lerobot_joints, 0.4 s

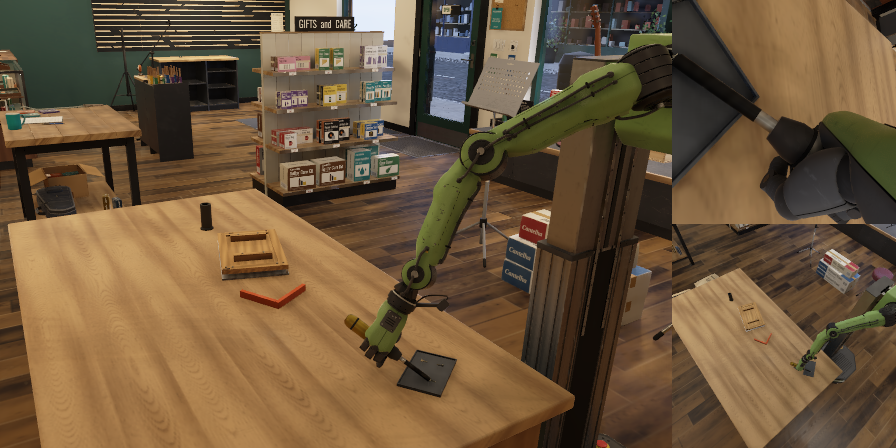R joints -54 43 48 -11 76, -162 -635 20, -53 -7 -85, 53 -81 -27, 0, tips 35 65 102, 20 39 66, 5 38 66, -9 36 60. Torso joints 853. Base. Camera 773 -1283 750, -81 48 -34, 50 86 1
{"j1.pos": -54.0, "j2.pos": 43.2, "j3.pos": 48.5, "j4.pos": -10.5, "j5.pos": 75.8, "grip.pos": 0, "thumb_x.pos": 35.0, "thumb_y.pos": 64.6, "thumb_z.pos": 102.2, "index_x.pos": 19.8, "index_y.pos": 39.0, "index_z.pos": 66.1, "middle_x.pos": 5.5, "middle_y.pos": 38.1, "middle_z.pos": 65.8, "ring_x.pos": -9.4, "ring_y.pos": 35.8, "ring_z.pos": 59.7, "t1.pos": 852.7, "forward.pos": 0.0, "left.pos": 0.0, "turn_left.pos": 0.0}

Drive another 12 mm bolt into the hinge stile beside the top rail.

{"j1.pos": -54.8, "j2.pos": 43.1, "j3.pos": 49.9, "j4.pos": -11.8, "j5.pos": 77.3, "grip.pos": 0, "thumb_x.pos": 34.7, "thumb_y.pos": 65.4, "thumb_z.pos": 101.7, "index_x.pos": 20.3, "index_y.pos": 47.0, "index_z.pos": 57.0, "middle_x.pos": 5.5, "middle_y.pos": 46.2, "middle_z.pos": 60.4, "ring_x.pos": -10.4, "ring_y.pos": 42.8, "ring_z.pos": 52.7, "t1.pos": 852.8, "forward.pos": 0.1, "left.pos": 0.0, "turn_left.pos": 0.0}
